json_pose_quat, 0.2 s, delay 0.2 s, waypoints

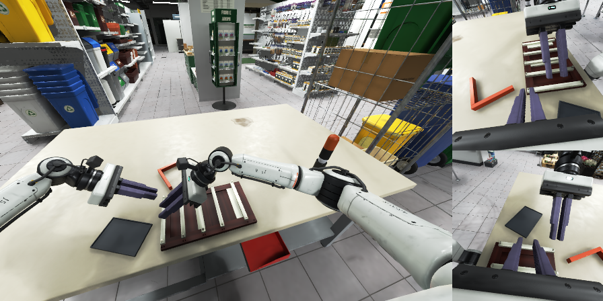R 466 94 66, 1 74 -67, 100 -1 0, 27. L 548 139 57, 1 -75 -66, -100 -1 0, 11. Base. Head -16 38. Camera 153 -24 517, 76 -22 -61, -27 -96 0
{"right": {"position": [0.466, 0.094, 0.066], "rotation": [0.287, -0.648, -0.644, -0.289], "gripper": 0.027}, "left": {"position": [0.548, 0.139, 0.057], "rotation": [0.288, 0.647, -0.643, 0.292], "gripper": 0.011}, "base": [0.000, 0.000, 0.000], "head": [-0.278, 0.662]}

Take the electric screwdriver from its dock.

{"right": {"position": [0.464, 0.021, 0.125], "rotation": [0.289, -0.645, -0.646, -0.288], "gripper": 0.073}, "left": {"position": [0.547, 0.181, 0.097], "rotation": [0.287, 0.647, -0.643, 0.292]}, "head": [-0.276, 0.662]}
